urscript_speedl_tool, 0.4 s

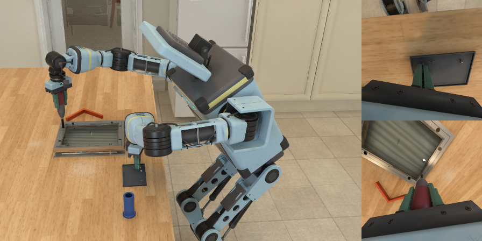R -514 872 1712, 0 100 0, -61 0 -79, 34. L -146 1028 1467, 0 100 0, -19 0 -98, 2. Base. Camera 1043, 2 48 88, 100 -4 0

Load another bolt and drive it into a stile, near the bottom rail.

speedl(in_tool([-0.001, -0.001, -0.009, 0.00, 0.00, 0.00]), a=5) # right
rq_move(198) # right
speedl(in_tool([0.000, -0.002, -0.011, 0.00, 0.00, 0.00]), a=5) # left
rq_move(249) # left
set_base([0.000, 0.000, 0.000])
